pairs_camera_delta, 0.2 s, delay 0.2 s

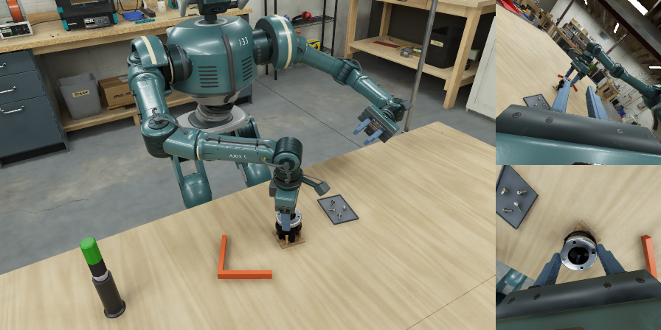R 106 130 941, 8 74 67, -25 66 -71, 67. L 328 -84 1030, -68 44 -59, -66 -72 23, 30. Base. Camera 721, -5 -83 -56

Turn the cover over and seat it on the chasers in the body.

R: position x=+1 y=+1 z=+5 rotation rx=-5.0 ry=-0.7 rz=+1.2 grip=-17 | L: position x=+0 y=+0 z=+0 rotation rx=+0.0 ry=-0.1 rz=+0.0
